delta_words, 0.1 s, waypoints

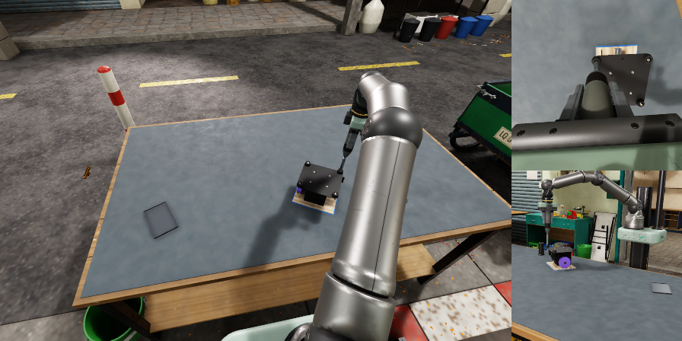R 352 565 703, 0 100 0, -33 0 -94, 35. Base. Camera 841, 0 71 70, 100 0 0

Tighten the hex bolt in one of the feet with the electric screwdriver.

R up 1 tipaway 0 close 9 B500500500
